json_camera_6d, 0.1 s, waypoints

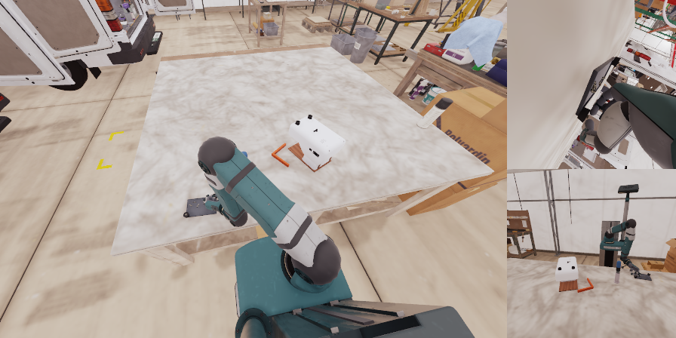R -202 127 869, -16 -53 83, -97 22 -5, 4, tips 18 34 106, 19 61 107, 7 44 66. Base. Camera 801, 0 -59 -80
{"arm": {"position": [-0.202, 0.127, 0.869], "rotation": [0.162, 0.820, 0.549, -0.973, 0.224, -0.048], "gripper": 0.004, "thumb": [0.018, 0.034, 0.106], "index": [0.019, 0.061, 0.107], "middle": [0.007, 0.044, 0.066]}, "base": [0.000, 0.000, 0.000]}

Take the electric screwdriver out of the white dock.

{"arm": {"position": [-0.203, 0.127, 0.868], "rotation": [0.161, 0.822, 0.546, -0.974, 0.221, -0.047], "gripper": 0.006, "thumb": [0.018, 0.031, 0.107], "index": [0.018, 0.063, 0.107], "middle": [0.007, 0.044, 0.072]}, "base": [0.000, 0.000, -0.001]}
